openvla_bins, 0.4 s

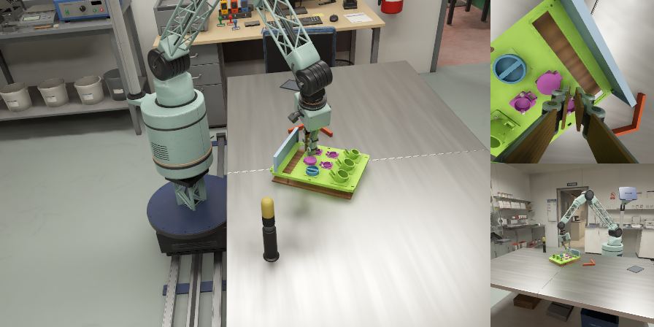R 237 -57 1577, 9 60 80, -33 -74 59, 10. Base. Camera 1708, -9 -82 -57

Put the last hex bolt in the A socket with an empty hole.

131 100 124 121 122 124 20 128 128 128
